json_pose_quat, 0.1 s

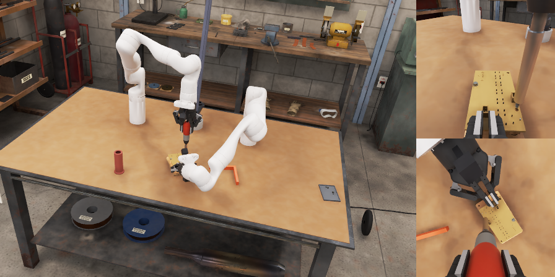R 428 69 234, -1 0 -100, 0 -100 0, 34. L 484 59 58, -75 -52 -42, -57 82 0, 6. Camera 1915 461 1125, -84 -16 -52, -23 97 8
{"right": {"position": [0.428, 0.069, 0.234], "rotation": [0.001, -1.000, -0.001, 0.004], "gripper": 0.034}, "left": {"position": [0.484, 0.059, 0.058], "rotation": [0.515, 0.252, -0.803, 0.162], "gripper": 0.006}}

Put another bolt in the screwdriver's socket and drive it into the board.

{"right": {"position": [0.428, 0.069, 0.231], "gripper": 0.000}, "left": {"position": [0.483, 0.059, 0.053], "rotation": [0.512, 0.255, -0.804, 0.161], "gripper": 0.008}}
